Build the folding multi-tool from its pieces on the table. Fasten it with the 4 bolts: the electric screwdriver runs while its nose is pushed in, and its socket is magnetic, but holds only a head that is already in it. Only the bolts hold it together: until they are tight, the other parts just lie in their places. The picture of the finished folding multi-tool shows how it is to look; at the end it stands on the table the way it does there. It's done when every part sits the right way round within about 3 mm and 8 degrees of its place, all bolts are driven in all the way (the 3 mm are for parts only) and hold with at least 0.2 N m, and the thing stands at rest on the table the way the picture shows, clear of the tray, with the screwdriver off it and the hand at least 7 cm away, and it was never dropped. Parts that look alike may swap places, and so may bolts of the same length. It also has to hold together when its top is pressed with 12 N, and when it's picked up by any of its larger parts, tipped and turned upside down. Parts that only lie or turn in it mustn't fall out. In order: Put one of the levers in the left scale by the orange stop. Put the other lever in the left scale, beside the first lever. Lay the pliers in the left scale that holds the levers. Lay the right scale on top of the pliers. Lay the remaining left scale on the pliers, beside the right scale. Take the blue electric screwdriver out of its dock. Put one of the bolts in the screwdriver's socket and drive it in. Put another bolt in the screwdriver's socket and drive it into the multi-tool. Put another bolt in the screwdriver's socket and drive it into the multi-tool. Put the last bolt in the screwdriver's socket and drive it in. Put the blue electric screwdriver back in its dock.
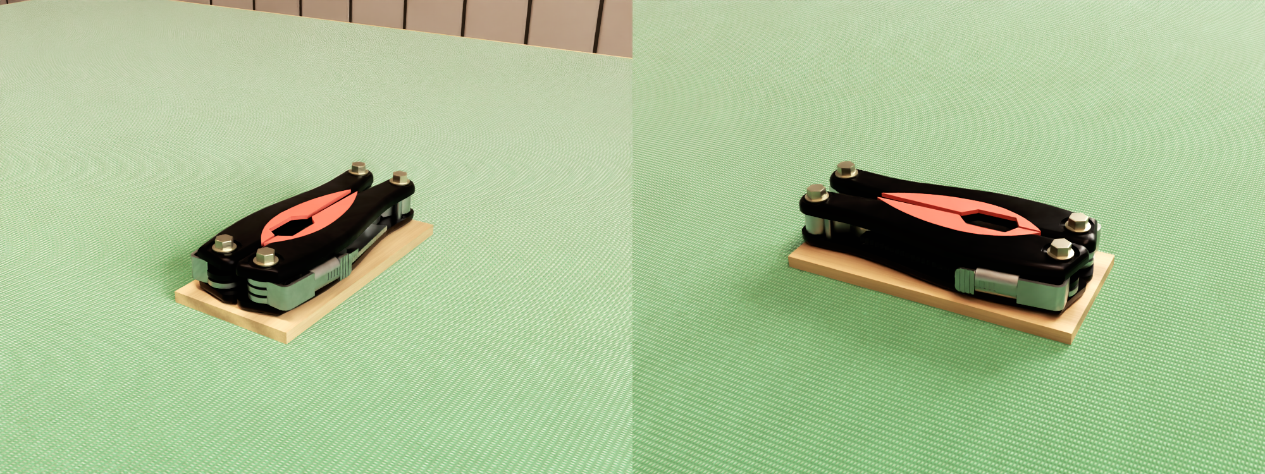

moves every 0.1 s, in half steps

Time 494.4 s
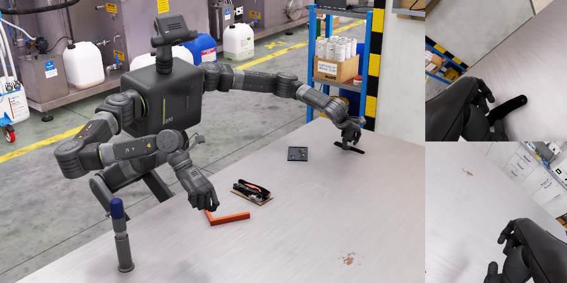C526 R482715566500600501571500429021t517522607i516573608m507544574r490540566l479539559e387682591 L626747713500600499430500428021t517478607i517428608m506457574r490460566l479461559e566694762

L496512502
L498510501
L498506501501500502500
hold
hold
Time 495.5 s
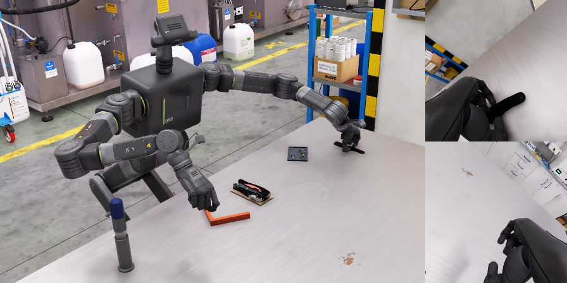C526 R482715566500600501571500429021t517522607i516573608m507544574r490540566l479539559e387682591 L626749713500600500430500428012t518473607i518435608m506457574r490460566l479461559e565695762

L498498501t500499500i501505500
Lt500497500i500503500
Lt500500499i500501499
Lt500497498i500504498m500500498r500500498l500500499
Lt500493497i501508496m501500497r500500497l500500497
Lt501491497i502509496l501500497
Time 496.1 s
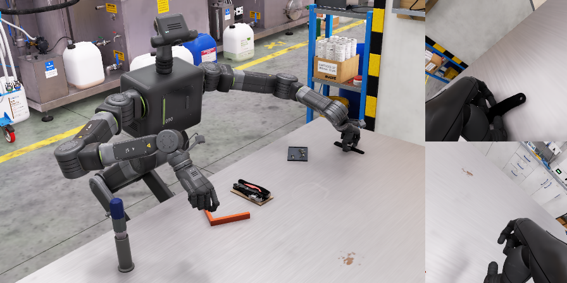C526 R482715566500600501571500429021t517522607i516573608m507544574r490540566l479539559e387682591 L626749713500600500430500428010t518471606i518437608m506457572r490460564l479461558e565695762

L498498501t501491497i502510496m500500497r500500497
Lm500500497r500500497l501499497
Lm500500497
Lm500500497r500500497
Lm500500497r500499497l500500498
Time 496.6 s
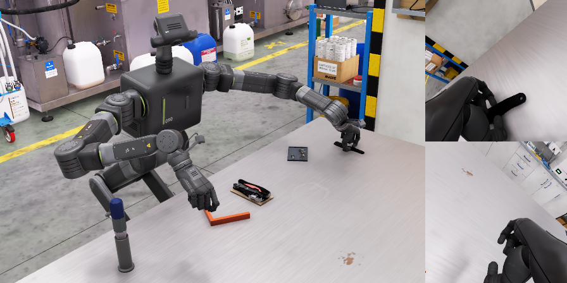C526 R482715566500600501571500429021t517522607i516573608m507544574r490540566l479539559e387682591 L626749713500600500430500428009t518471606i518437608m506457568r490459560l480460554e565695762

Lm500500497l500500498
Li501511495m500500497r500499497
Ll500499499
Li502511495m500499498r500499498
Ll500499499
Lm500499499r500499499
Lm500499499r500499499l499499499
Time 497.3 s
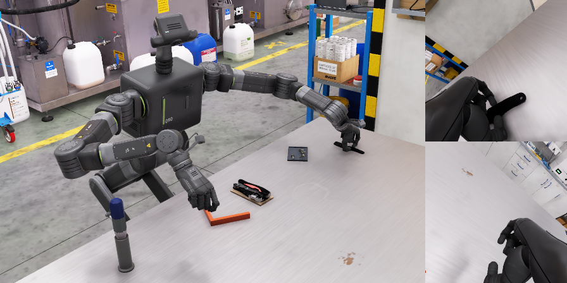C526 R482715566500600501571500429021t517522607i516573608m507544574r490540566l479539559e387682591 L626749713500600500430500428010t518471606i518437608m506455563r490457556l478458551e565695762

hold
hold
hold
hold
hold
hold
hold
hold
Li502511494
hold
hold
hold
hold
hold
hold
hold
hold
hold
hold
hold
hold
hold
hold
hold
hold
hold
Lt500492497
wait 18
R498498505502500499500 L500496500
R497498512505500497500 L499488498
R496498524513504494500 L492476497497502499500
R495496536519506489500 L479462499494504501500
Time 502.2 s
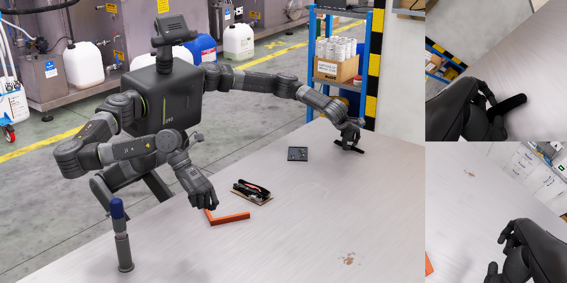C526 R482715570503600507570503428021t517522607i516573608m507544574r490540566l479539559e386682591 L625746712500600499430499429010t518471607i519437608m506455563r490457556l478458551e566695762

R494496547524508486500 L462450496488506503500
R496496555530510483500 L446444488480510505500e496476542
R504498558533510482500 L431444477473512509500
R509496560533510482500 L422446471469514510500
R515498559534510484500 L416450463468516511500
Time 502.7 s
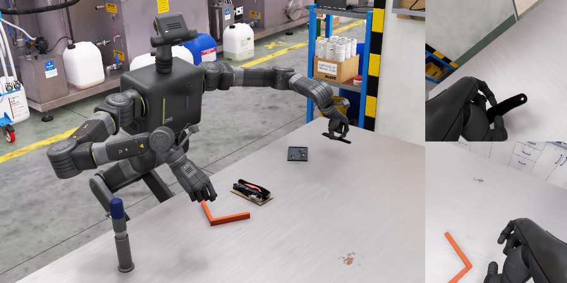C526 R483714585519593532564512424021t517522607i516573608m507544574r490540566l479539559e381682593 L609733707493597479424481438010t518471607i519437608m506455563r490457556l478458551e564690773

R522494556534512484500 L417450458465518510500
R530496552533510482500 L420454454465518510500
R535496550533510482500e506506499 L421458451466518512500
R538496546533510482500 L420462445466518512500
R540494547533512482500 L418462440464518513500
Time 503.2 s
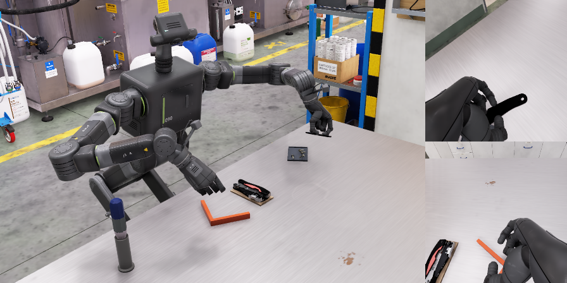C526 R492713598536576554560525424021t517522607i516573608m507544574r490540566l479539559e382684593 L589723693480586453418459459010t518471607i519437608m506455563r490457556l478458551e562688780

R542498542533512482500 L420466436466516512500
R547498537533510482500 L425466436465516510500e500502500
R551500531533510482500 L428470433465518510500
R552498530533510482500 L430470429465518510500
R557498526533512482500 L431474422465518510500t501492496
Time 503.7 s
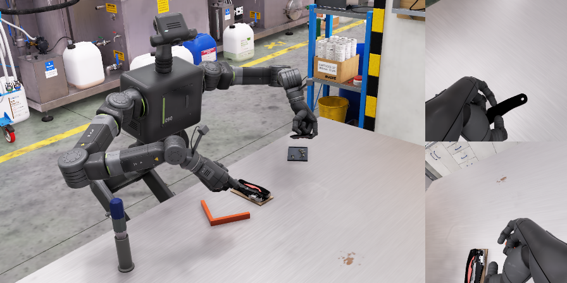C526 R506712607552550569558538428021t517522607i516573608m507544574r490540566l479539559e388690592 L570714675465567434419444486010t518471607i519437608m506455563r490457556l478458551e562690779

R557498521533512482500 L436478418465516510500
R559500516533512482500e537528498 L439480414465518510500e508526461
R560500509533512482500 L440480411465518510500
R562500504533512482500 L443482414465516510500
R562500499533512482500 L447488412465516510500
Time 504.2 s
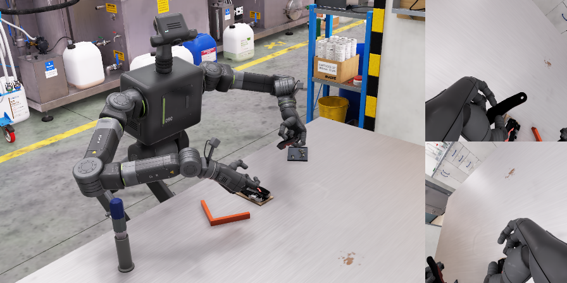C526 R522711610565520574558550436021t517522607i516573608m507544574r490540566l479539559e397698592 L554709652449541425424437516010t519471607i519437608m506455563r490457556l478458551e563697768

R557502499530510483500 L455492411465516510500
R555504503526508485500 L459494406465518510500
R549502510521508488500 L462498403465516510500e489546432
R543500515514506491500 L468502402465516510500t499491496
R530498517 L475506407467514509500
